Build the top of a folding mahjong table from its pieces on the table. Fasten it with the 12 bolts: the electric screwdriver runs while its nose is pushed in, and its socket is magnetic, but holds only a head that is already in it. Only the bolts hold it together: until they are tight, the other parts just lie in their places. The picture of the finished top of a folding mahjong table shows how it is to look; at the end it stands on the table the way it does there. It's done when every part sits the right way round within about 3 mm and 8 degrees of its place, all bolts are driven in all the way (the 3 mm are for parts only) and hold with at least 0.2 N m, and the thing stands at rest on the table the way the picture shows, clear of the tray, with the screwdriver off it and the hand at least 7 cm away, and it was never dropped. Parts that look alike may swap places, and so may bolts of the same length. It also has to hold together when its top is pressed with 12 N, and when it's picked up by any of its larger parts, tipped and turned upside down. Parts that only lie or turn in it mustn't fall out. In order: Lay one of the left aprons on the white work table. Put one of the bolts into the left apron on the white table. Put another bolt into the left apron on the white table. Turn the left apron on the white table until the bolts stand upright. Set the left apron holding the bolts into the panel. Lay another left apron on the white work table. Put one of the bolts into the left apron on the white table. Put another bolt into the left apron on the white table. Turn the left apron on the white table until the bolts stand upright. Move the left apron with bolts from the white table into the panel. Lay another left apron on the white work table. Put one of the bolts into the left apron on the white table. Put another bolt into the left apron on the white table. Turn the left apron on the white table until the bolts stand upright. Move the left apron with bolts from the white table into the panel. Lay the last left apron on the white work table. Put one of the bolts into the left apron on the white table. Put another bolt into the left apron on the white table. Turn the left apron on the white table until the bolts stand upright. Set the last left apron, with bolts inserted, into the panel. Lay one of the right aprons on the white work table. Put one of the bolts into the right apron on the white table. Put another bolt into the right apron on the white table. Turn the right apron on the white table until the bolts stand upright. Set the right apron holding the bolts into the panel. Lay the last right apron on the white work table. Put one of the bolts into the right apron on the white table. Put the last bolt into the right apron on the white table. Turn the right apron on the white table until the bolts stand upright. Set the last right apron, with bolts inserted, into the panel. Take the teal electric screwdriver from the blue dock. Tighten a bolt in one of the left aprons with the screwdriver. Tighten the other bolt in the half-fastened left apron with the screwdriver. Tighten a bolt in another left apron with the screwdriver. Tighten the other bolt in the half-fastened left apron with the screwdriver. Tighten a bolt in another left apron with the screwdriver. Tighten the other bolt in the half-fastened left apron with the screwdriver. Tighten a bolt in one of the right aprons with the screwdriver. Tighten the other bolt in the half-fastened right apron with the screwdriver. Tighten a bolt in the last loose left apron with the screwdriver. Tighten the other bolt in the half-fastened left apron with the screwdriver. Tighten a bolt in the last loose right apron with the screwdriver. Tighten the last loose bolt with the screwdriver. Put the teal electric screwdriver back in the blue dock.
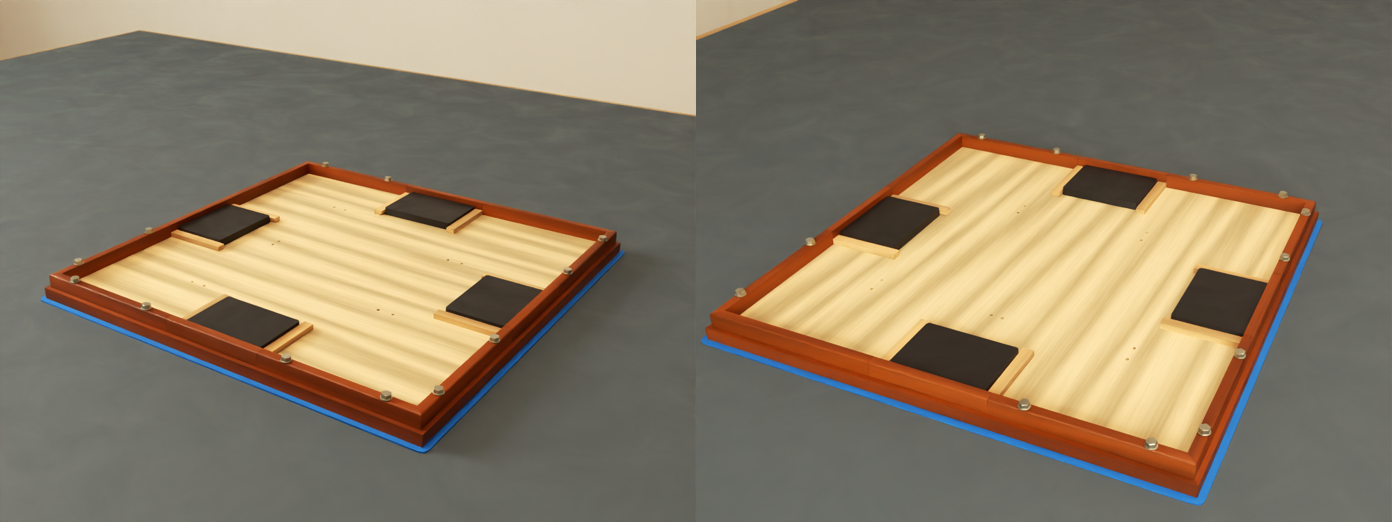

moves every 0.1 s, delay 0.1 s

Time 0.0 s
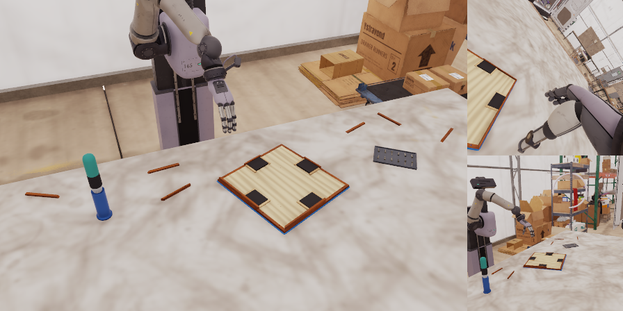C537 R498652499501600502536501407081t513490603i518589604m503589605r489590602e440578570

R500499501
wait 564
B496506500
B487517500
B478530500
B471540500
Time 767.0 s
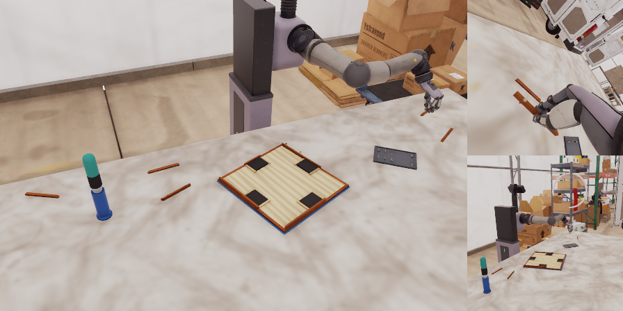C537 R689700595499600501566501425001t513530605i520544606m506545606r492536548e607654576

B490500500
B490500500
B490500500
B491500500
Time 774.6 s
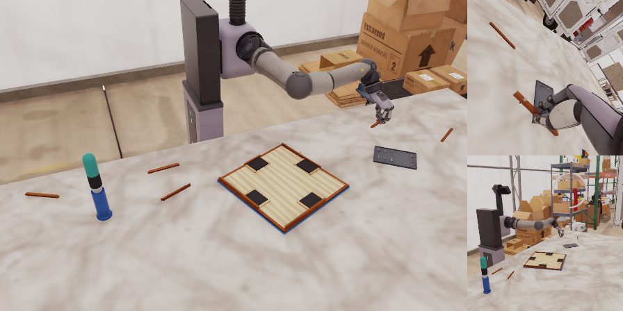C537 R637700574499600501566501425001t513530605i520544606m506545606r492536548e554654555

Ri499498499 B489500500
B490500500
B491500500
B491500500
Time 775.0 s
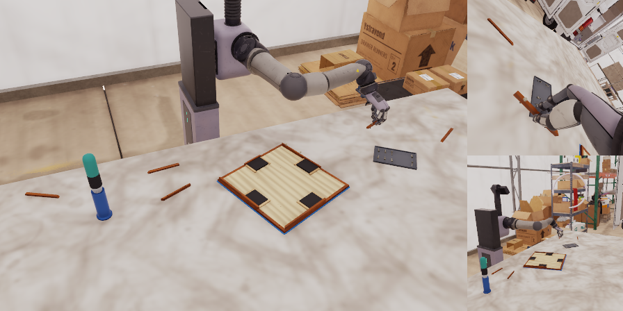C537 R633700573499600501566501425001t513530605i520544606m506545606r492536548e550654553

B492500500
B493500500
B494500500
B495500500
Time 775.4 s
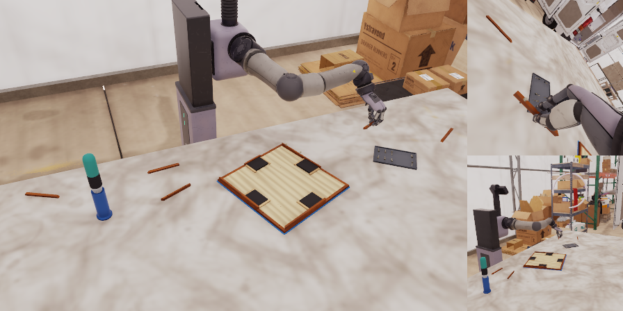C537 R630700572499600501566501425001t513530605i520544606m506545606r492536548e548654552

B496500500
hold
hold
B499500500
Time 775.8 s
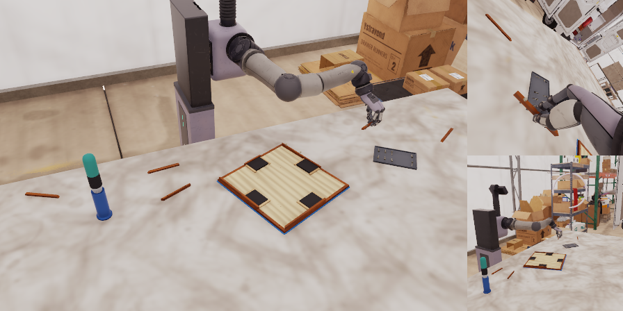C537 R629700571499600501566501425001t513530605i520544606m506545606r492536548e546654552

hold
B497500500
B496500500
B494500500
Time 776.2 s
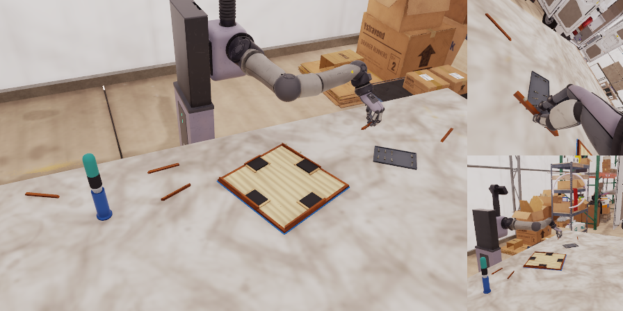C537 R628700571499600501566501425001t513530605i520544606m506545606r492536548e546654551

B493500500
B492500500
B492501500
B491501500
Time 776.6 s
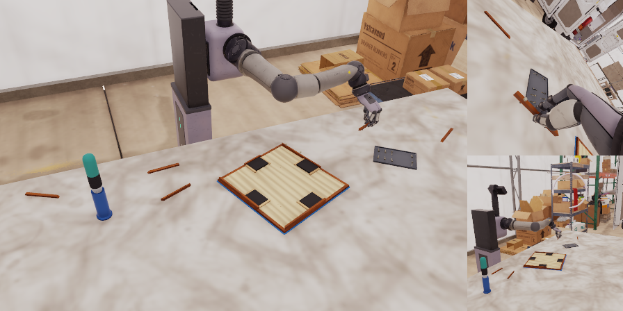C537 R625700570499600501566501425001t513530605i520544606m506545606r492536548e543654550

B490500500
B489500500
B489500499
B489500499
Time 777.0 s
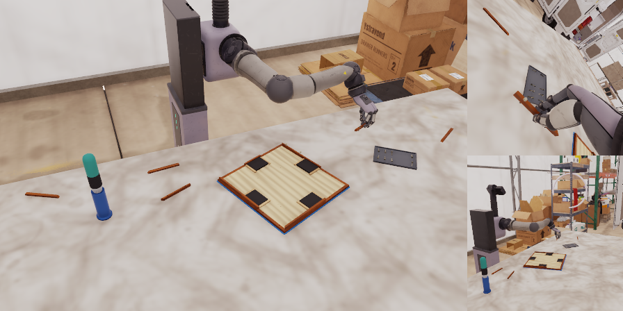C537 R621700568499600501566501425001t513530605i520544606m506545606r492536548e538654549

Ri500498499 B490500500
B490500500
B490500500
B490500500
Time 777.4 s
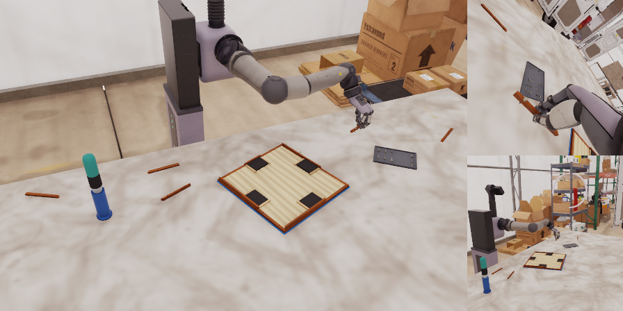C537 R617700566499600501566501425001t513530605i520544606m506545606r492536548e534654547

B490500500
B491500500
B492500500
B494500500
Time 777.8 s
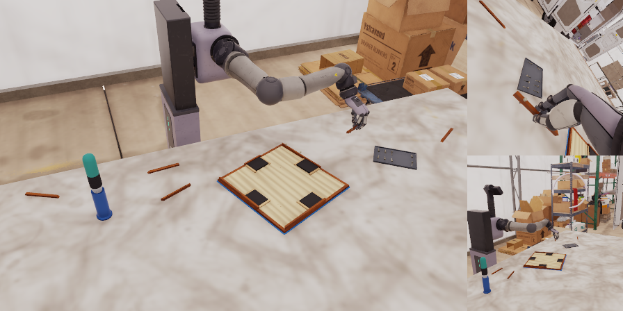C537 R613700565499600501566501425001t513530605i521544606m506545606r492536548e531654546

B495500500
B496500500
B497500500
hold
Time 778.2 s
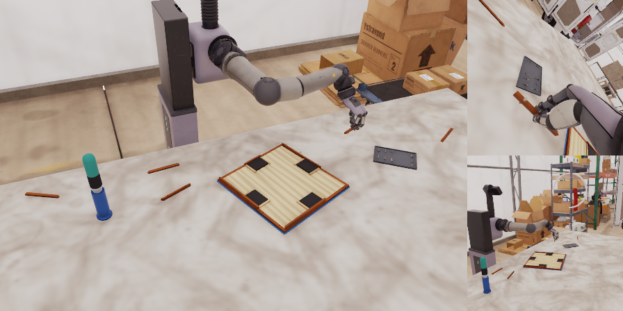C537 R611700564499600501566501425001t513530605i521544606m506545606r492536548e529654545

B499500500
hold
B498500500
B496500500
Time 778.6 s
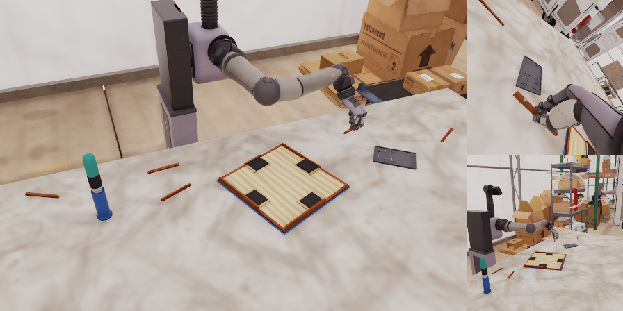C537 R611700564499600501566501425001t513530605i521544606m506545606r492536548e529654545

B494500500
B494500500
B493500500
B492500500
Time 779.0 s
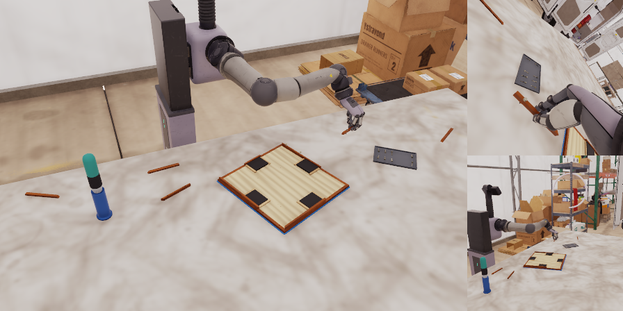C537 R609700563499600501566501425001t513530605i521544606m506545606r492536548e526654544

B491500500
B491500500
B490500500
B489500500
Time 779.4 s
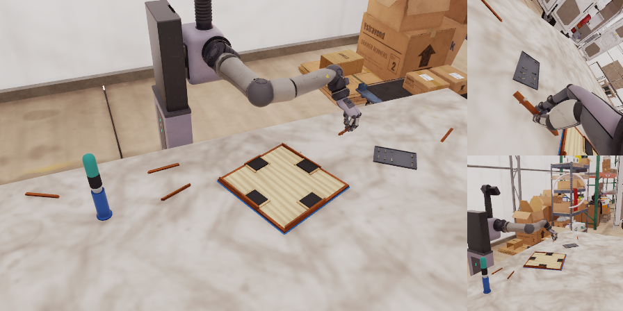C537 R605700562499600501566501425001t513530605i520544606m506545606r492536548e522654542

B489500500
B489500500
B489500500
Ri499498499 B489500500
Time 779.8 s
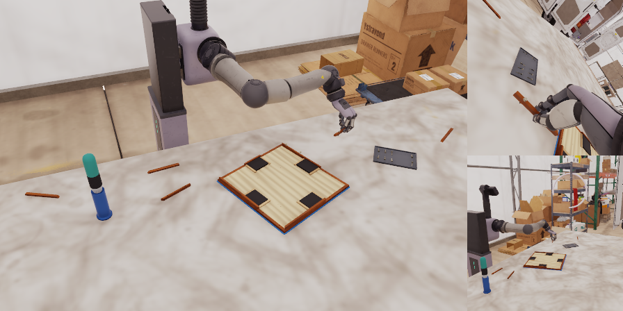C537 R601700560499600501566501425001t513530605i521544606m506545606r492536548e519654541

B490501500
B491501499
B491500499
B492500500
